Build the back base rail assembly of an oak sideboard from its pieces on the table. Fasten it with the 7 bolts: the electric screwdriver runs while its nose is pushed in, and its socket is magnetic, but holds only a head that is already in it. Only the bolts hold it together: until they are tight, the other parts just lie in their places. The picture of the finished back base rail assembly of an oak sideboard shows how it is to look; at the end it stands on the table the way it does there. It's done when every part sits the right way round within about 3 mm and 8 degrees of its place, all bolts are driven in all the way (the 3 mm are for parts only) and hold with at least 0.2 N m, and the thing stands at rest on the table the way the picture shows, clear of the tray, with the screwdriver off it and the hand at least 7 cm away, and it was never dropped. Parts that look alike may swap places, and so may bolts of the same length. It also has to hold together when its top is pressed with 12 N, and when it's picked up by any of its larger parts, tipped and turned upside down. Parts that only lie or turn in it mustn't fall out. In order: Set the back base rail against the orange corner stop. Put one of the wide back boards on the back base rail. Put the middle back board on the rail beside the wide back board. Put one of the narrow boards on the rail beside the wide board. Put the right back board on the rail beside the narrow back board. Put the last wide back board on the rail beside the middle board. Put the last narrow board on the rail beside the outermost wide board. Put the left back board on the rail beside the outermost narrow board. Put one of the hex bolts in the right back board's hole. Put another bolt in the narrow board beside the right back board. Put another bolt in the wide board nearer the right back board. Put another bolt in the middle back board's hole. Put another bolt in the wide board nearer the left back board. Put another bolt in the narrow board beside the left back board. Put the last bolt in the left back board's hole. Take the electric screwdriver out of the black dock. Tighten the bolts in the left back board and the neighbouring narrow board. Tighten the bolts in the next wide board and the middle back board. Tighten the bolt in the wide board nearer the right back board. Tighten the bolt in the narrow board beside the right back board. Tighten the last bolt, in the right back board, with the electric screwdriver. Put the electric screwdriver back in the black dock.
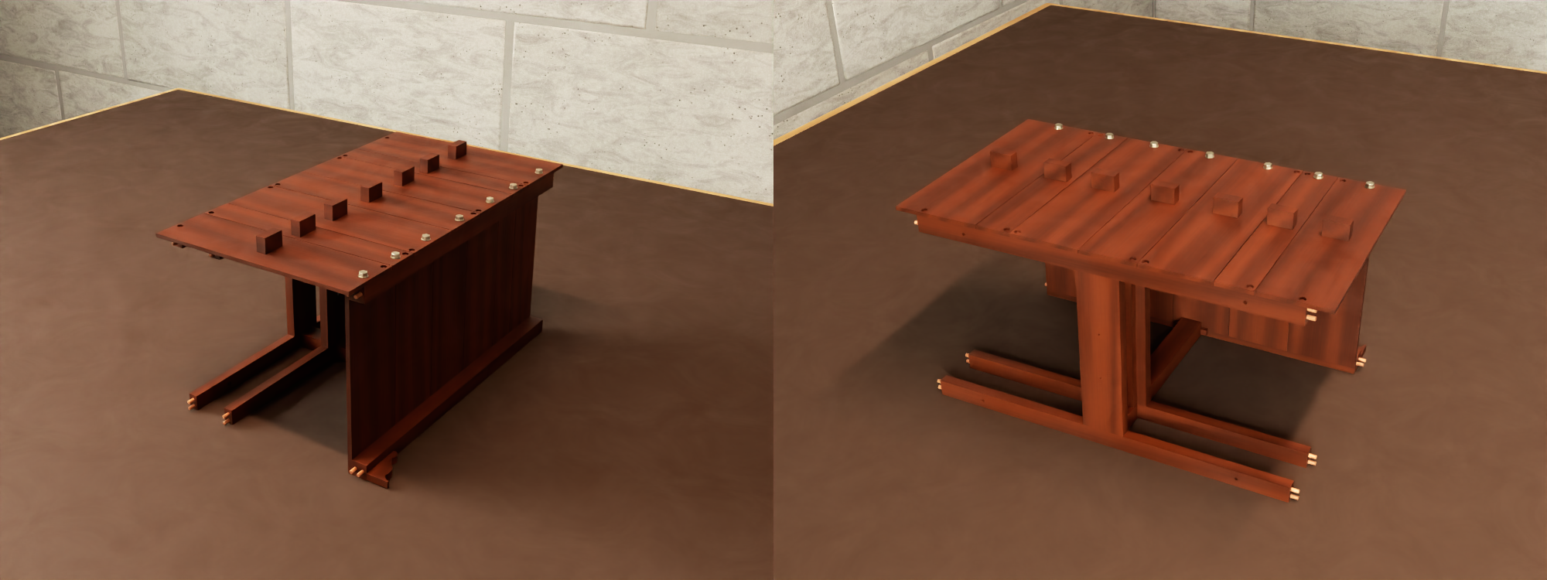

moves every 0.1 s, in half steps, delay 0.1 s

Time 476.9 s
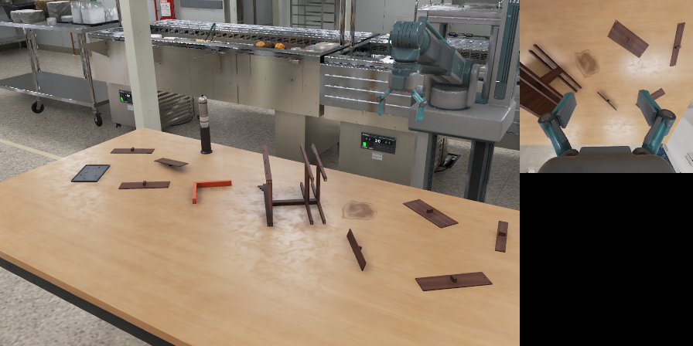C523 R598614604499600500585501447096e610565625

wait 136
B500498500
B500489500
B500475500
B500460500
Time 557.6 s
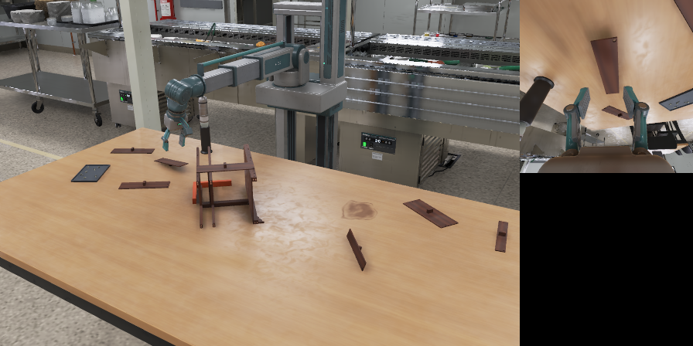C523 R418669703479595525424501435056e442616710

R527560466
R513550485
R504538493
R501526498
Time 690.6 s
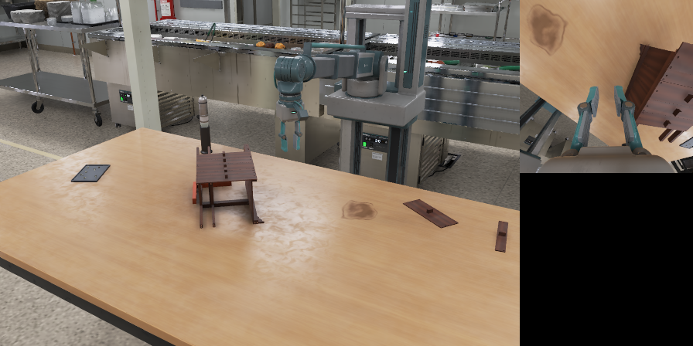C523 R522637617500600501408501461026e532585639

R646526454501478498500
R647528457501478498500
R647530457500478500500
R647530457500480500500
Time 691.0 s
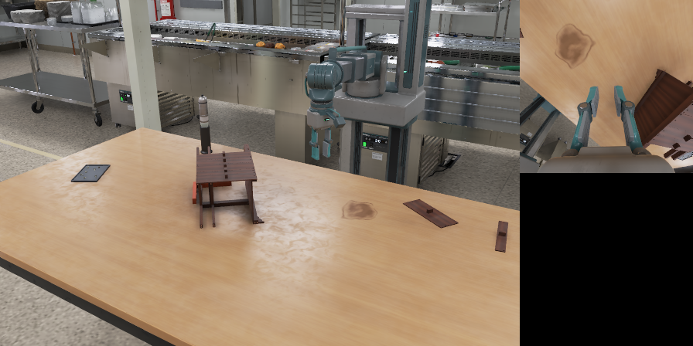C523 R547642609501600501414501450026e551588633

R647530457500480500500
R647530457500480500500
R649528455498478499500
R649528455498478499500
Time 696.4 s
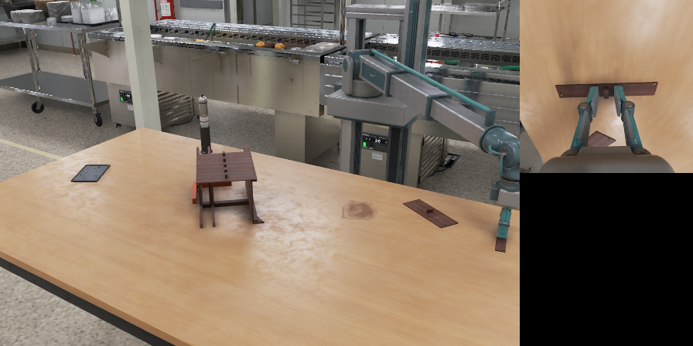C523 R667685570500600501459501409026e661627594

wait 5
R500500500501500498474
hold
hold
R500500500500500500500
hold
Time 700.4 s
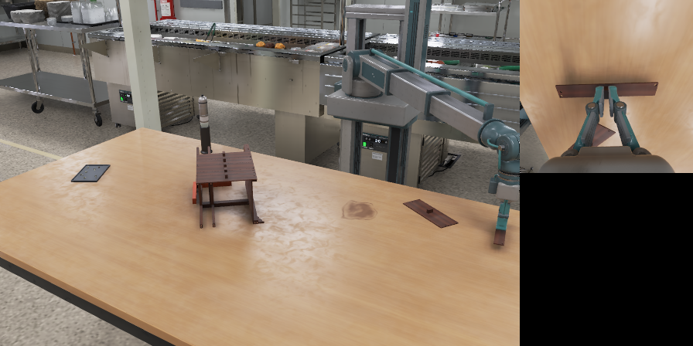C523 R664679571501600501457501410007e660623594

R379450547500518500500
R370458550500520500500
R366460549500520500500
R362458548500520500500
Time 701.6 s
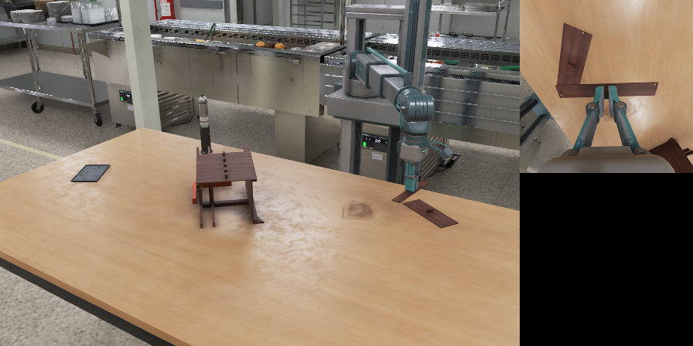C523 R605659592502600500432501426007e607605616

R363460552500520500500
R363460552502520501500
R365460553502520501500
R364460555502520501500
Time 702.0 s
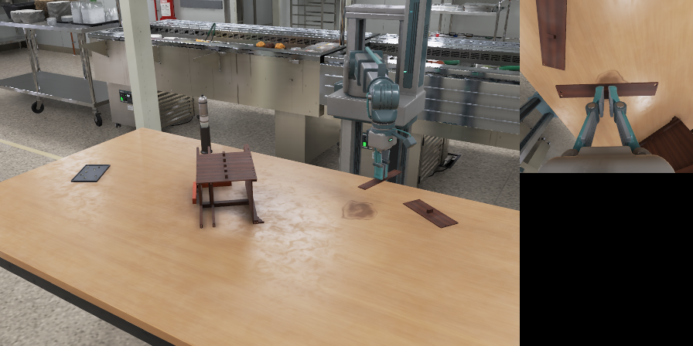C523 R584653600502600500425501434007e588599624

R364460555500520500500
R360462554500520500500
R361462552499520502500
R361464552499520502500
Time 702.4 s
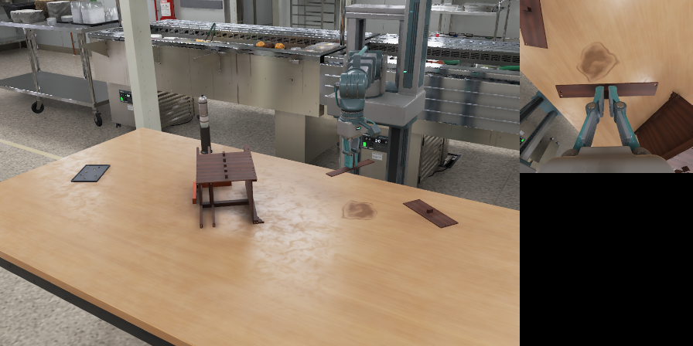C523 R563647608502600500418502442007e570594631

R363464550502520501500
R365464551502520501500
R365466551500520500500
R363466550500520500500
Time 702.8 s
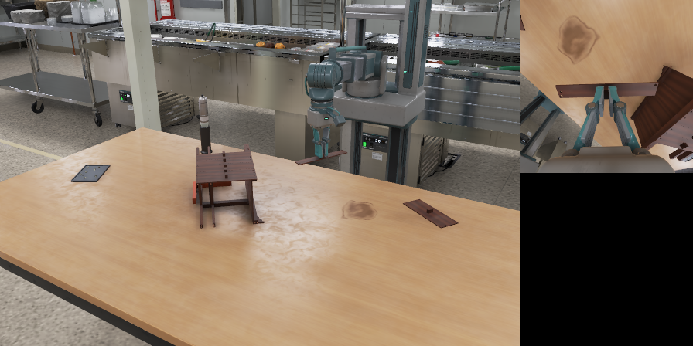C523 R542641616502600500413502451007e551589638

R360468549500522500500
R357472551500522500500
R357476553502520501500
R357482553499520502500
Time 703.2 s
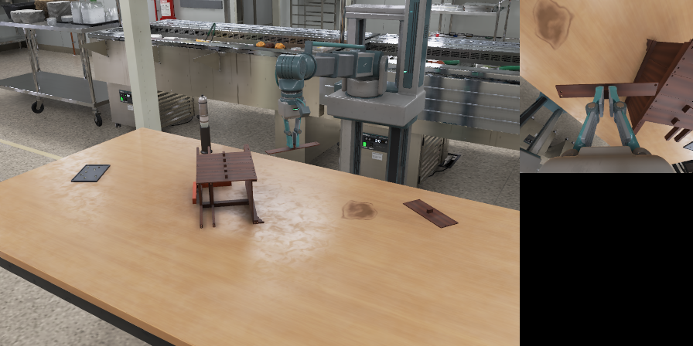C523 R521637624502600500408502462007e533585645

R357486553499520502500
R357490553500520500500
R357496553500520500500
R356502554502520501500
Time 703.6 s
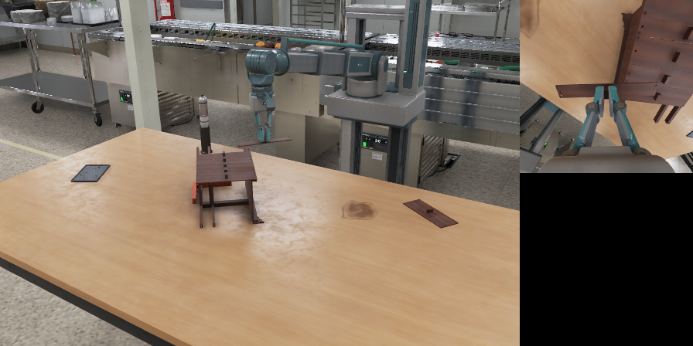C523 R499634631502600499404502471007e513583652

R358510555502520501500
R364516555502520501500
R381526547500518500500
R412538536499514502500
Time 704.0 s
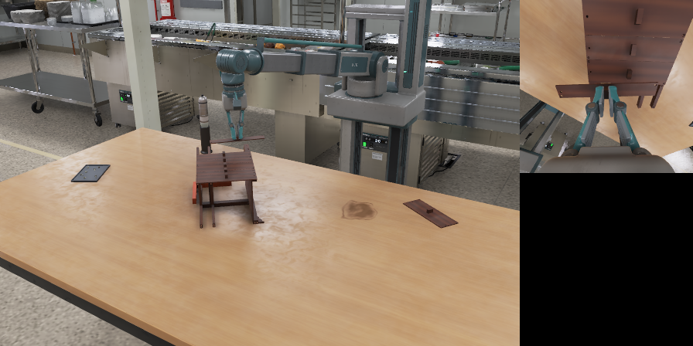C523 R478636640502600500402502482007e494583658

R443546522
R469544512
R486536506
hold
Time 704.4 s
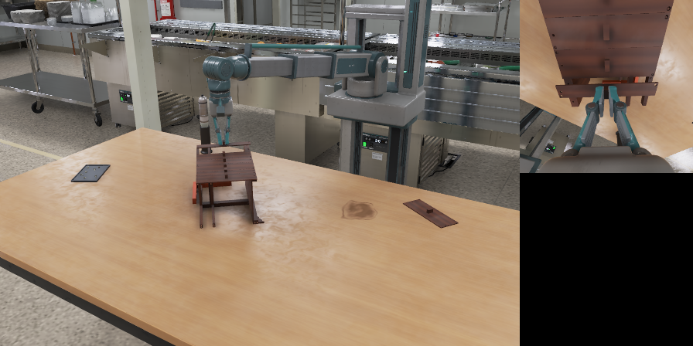C523 R469641643502600500401502486007e484588662

hold
R500504500
hold
hold
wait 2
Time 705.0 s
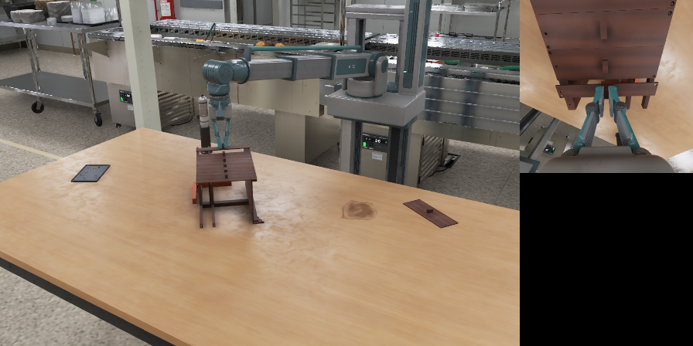C523 R468644643501600500401501486007e483591663

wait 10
R501502498
R501506498
R501510496
R501510496
R501510496
R501508496
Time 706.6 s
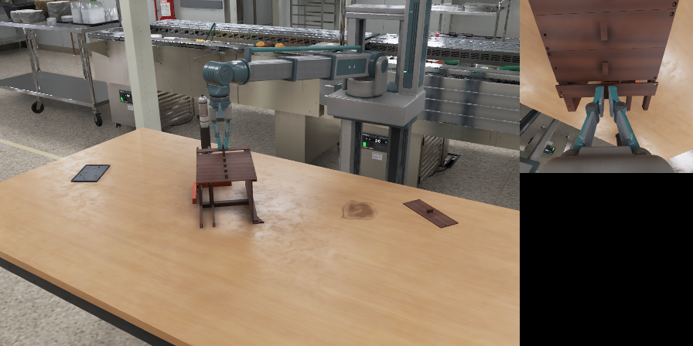C523 R468645643502600500401501486007e483592662

R501508498
R501508498
R500508500
R500508500
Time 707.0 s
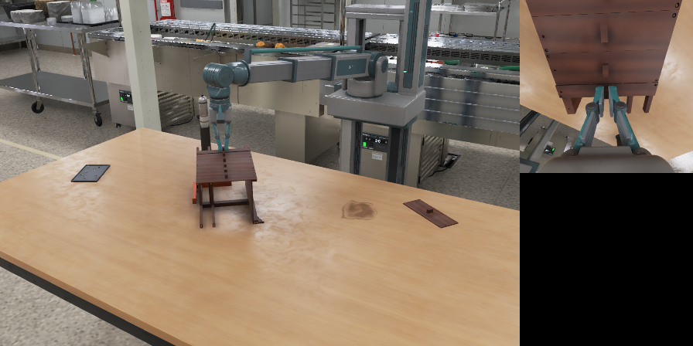C523 R469647643501600500401501486007e484593662

hold
R500506500500500500500
hold
hold
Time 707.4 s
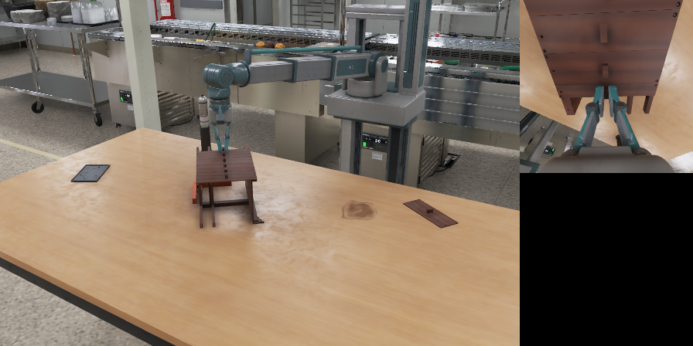C523 R468647643501600500401501487007e484594662

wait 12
R501504498500500500519
R501502498
R501500498
hold
R500496500
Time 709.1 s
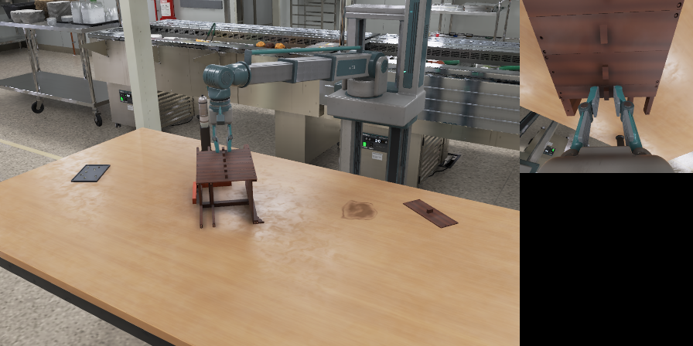C523 R469647642501600500401501487027e484594662

R500498500
hold
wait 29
R500496500
R502480501
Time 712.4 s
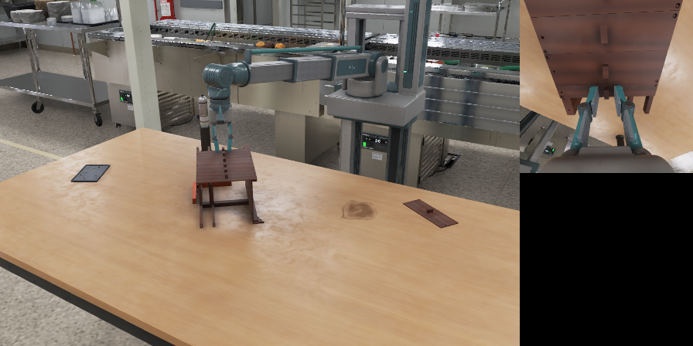C523 R469647642501600500401501487026e484593662

R509460498500498500500
R536444492500488500500
R569440485500478500500
R603450477500466500500
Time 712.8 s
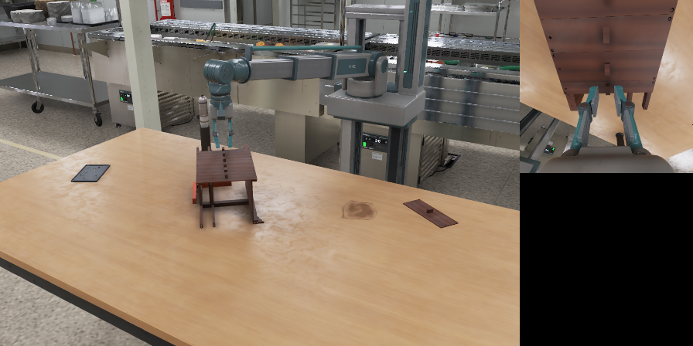C523 R470642642501600499401501485026e485589662

R628466472500460500500
R639482469500454500500
R644496466500452500500
R645504464500452500500
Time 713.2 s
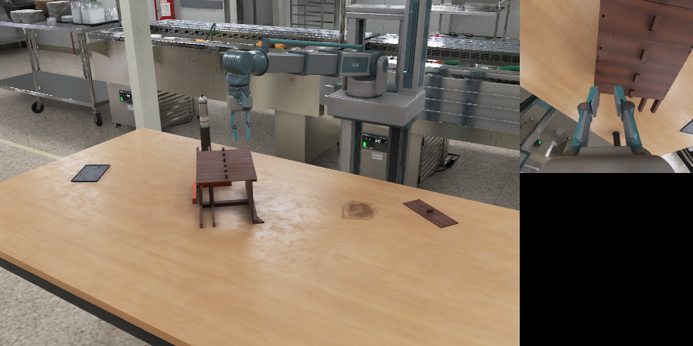C523 R487636638501600500406501467026e500584659

R645512464500452500500
R643516464500452500500
R643522464500452500500
R643526464498452499500
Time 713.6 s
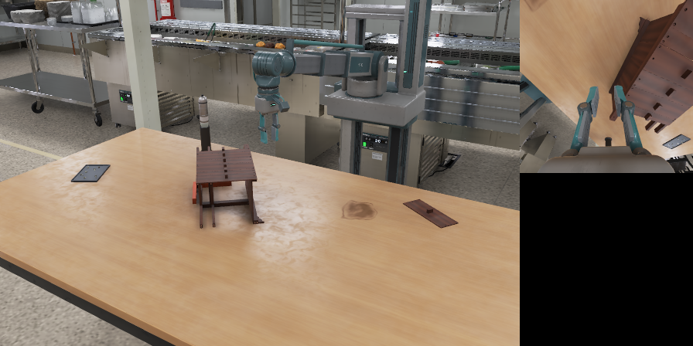C523 R509637633501600500417501444026e520585654

R643530464499452498500
R642532466499450498500
R643534468501450498500
R643536468500452500500
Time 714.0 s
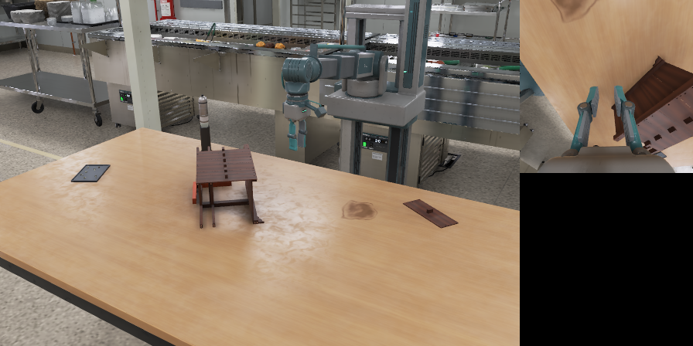C523 R530641628501600500434501425026e539589650

R641538468500452500500
R641536468500452500500
R640534467500452500500
R641532468498452499500
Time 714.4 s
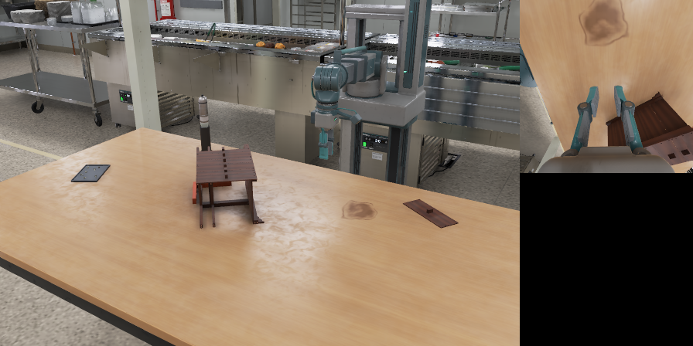C523 R552647623500600501455501410026e559594646

R643532470498452499500
R645534471499452498500
R643536470501452498500
R643540468501452498500
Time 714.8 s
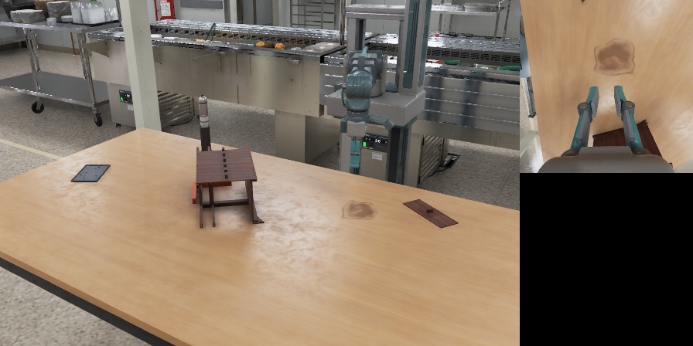C523 R573652618500600500480500402026e578598642

R642540466500452500500
R643540464498452499500
R643538464498452499500
R643540464498452499500
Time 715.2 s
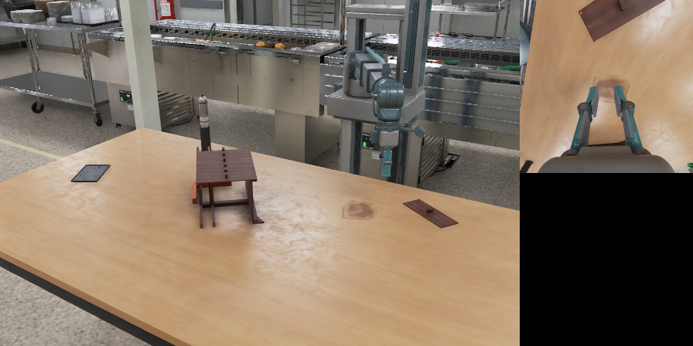C523 R595658613500600501505501400026e597603637

R640540465500452500500
R633546469500454500500
R618552475501458498500
R585556482501470498500
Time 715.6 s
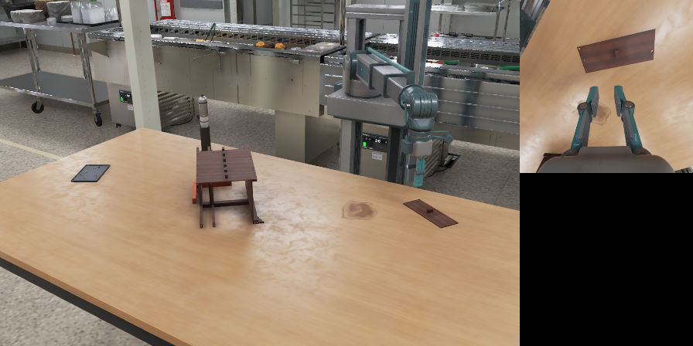C523 R616664607500600500530500405026e615609632

R549552490
R521538494
hold
hold
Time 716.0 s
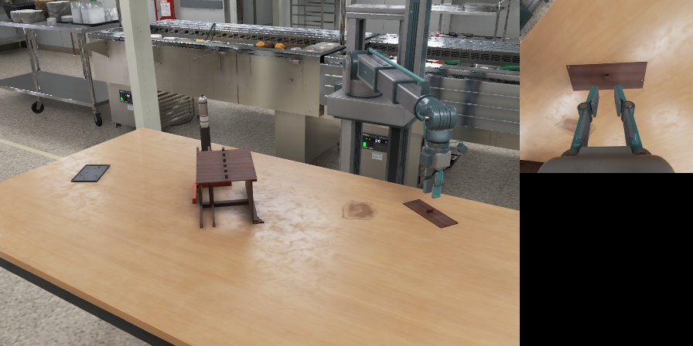C523 R627671605500600501542501409026e625616630

hold
hold
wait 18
R500506500
R500520500
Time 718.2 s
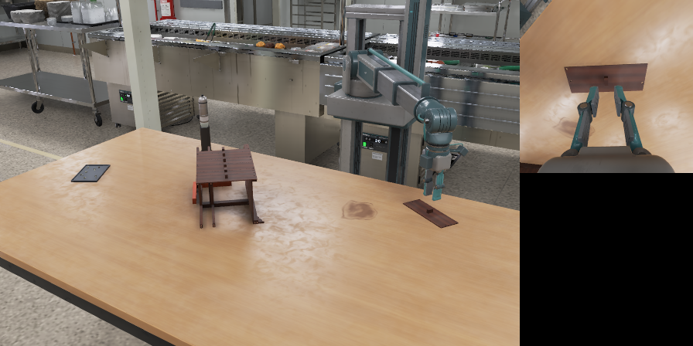C523 R627673605501600501542500409026e625617630

R500534500500498500500
R498546499
R498550499
R499548498
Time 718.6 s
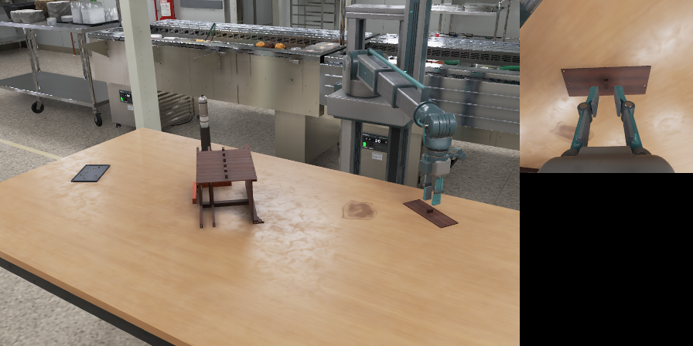C523 R627678605501600501543501410026e625620629

R501540498
R501530498
R500522500
hold
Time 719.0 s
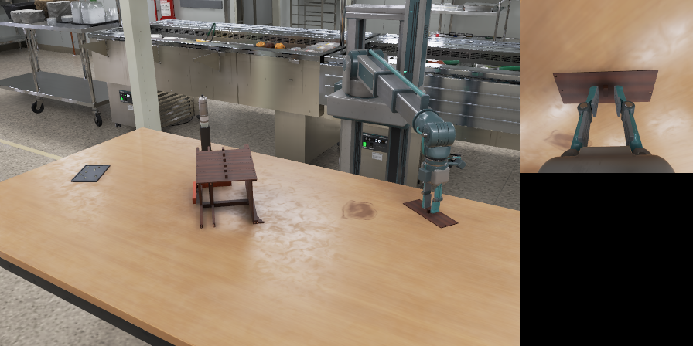C523 R627684605501600501543501410026e625626629

hold
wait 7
R500500500499500502474
hold
hold
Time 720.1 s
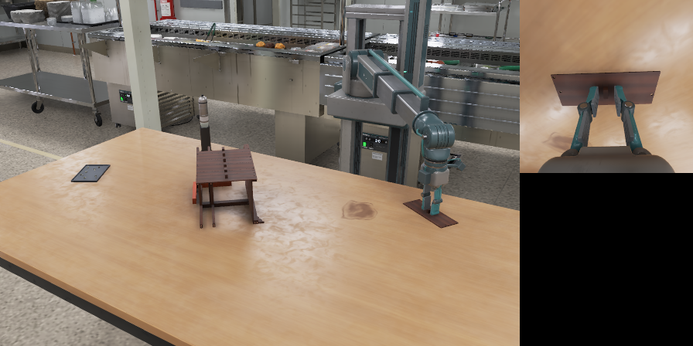C523 R627685605500600501543501410026e624627629

hold
hold
hold
hold
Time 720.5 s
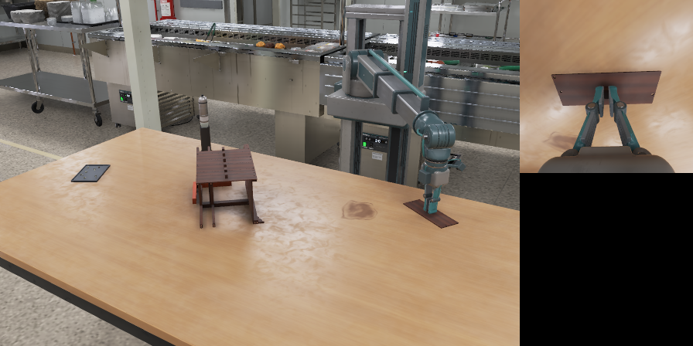C523 R627685605500600500543501410007e625627629

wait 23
R500496500
R500478500
R494456498500506500500
R472432496500522500500
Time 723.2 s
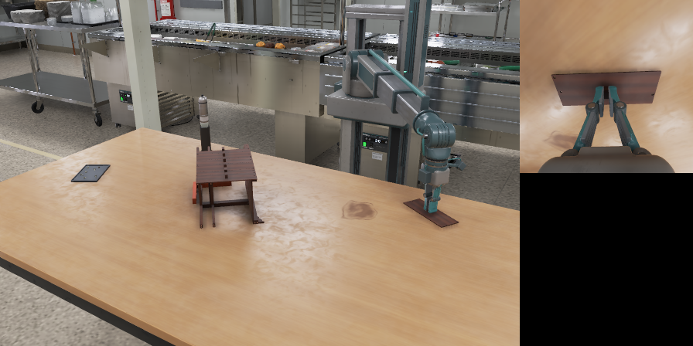C523 R627684605500600501543501410007e625627629

R444418493500542500500
R413416490500566500500
R391420488500582500500
R381426485502592501500
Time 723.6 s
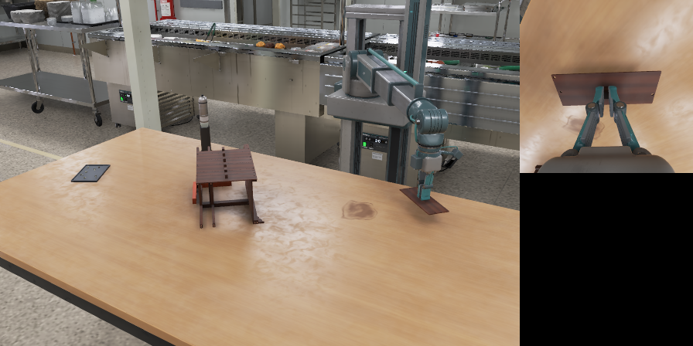C523 R619672604500600500522500402007e619617629

R377428484502594501500
R376426483502596501500
R375424485501596502500
R372424488501598502500
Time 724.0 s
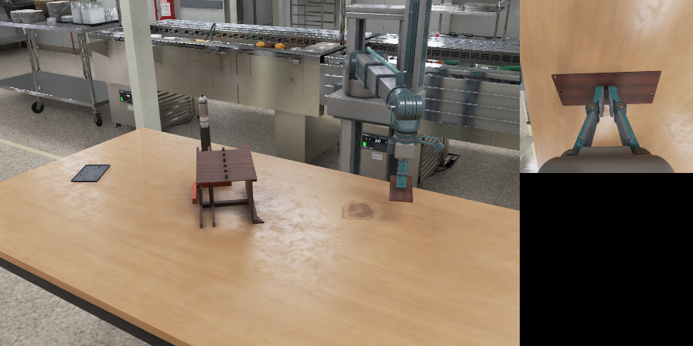C523 R600661601500600501472501404007e603607626

R371424490501598502500
R371426492502598501500
R371426490502596501500
R370428488502596501500
